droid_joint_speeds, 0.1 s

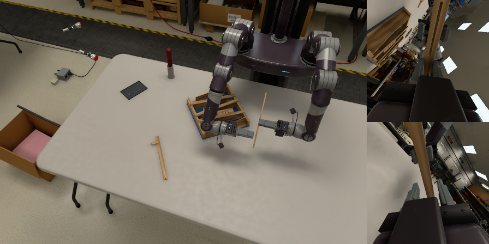R joints 7 73 51 22 -96 -94 -26, 504 -23 164, 0 100 0, 50 -1 87, 47. L joints 6 63 34 72 -96 -91 131, 443 9 199, 0 -100 0, 50 0 87, 23. Torso joints 776. Base. Camera 1415 -18 1372, -58 -23 -78, -32 95 -4

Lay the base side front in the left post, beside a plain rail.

[-0.09, -0.08, 0.09, 0.05, 0.08, 0.06, -0.05, 0.61, 0.00, 0.00, 0.00, 0.00, 0.00, 0.00, 0.00, 0.86, 0.000, 0.000, 0.000, 0.00]
